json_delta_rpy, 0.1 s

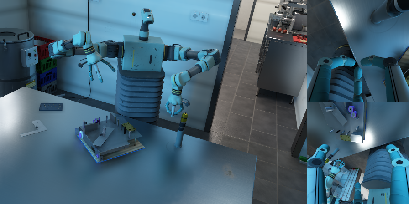R 387 -279 335, 13 45 -88, -99 7 -10, 142, tips 0 -82 147, 71 41 147, -70 41 147. L 476 157 134, -1 0 -100, 94 -33 -1, 15, tips 0 16 133, 14 -8 132, -13 -8 132. Base. Camera 2014 -315 1025, -87 19 -46, 16 98 11

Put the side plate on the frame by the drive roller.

{"right": {"position": {"x": 0.6, "y": -4.8, "z": -4.2}, "rotation": {"roll": -0.3, "pitch": 0.0, "yaw": 0.0}, "grip": 0.90, "thumb": {"thumb_x": 0.0, "thumb_y": 5.1, "thumb_z": 0.0}, "index": {"index_x": -4.3, "index_y": -2.7, "index_z": 0.0}, "middle": {"middle_x": 4.6, "middle_y": -2.6, "middle_z": 0.0}}}
